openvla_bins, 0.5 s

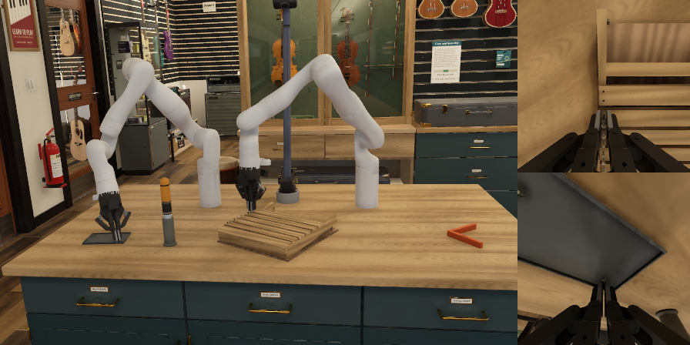R -499 217 1698, 24 96 -13, 86 -15 48, 2. L -27 116 1774, 4 97 24, 79 12 -61, 6. Camera 633, -4 -97 -24

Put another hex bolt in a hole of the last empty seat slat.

128 128 128 128 128 128 0 129 129 129 128 128 128 10
